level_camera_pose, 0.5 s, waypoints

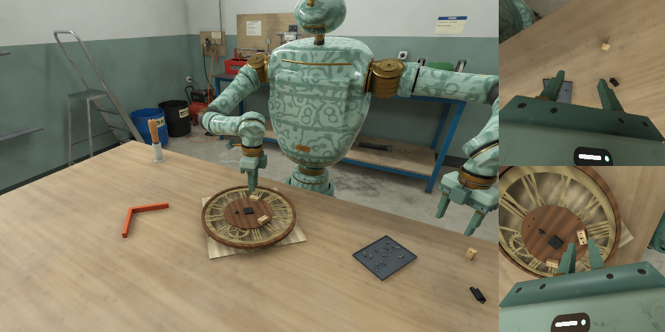R 6 485 741, 1 100 0, 30 0 95, 23. L 527 462 520, 0 100 0, 40 0 -92, 62. Base. Camera 578, -1 49 87, 100 1 0
R502621435501600500530500595023 L632615380500600500540500408062 B500500500

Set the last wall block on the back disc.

L646624375500600500510500401062
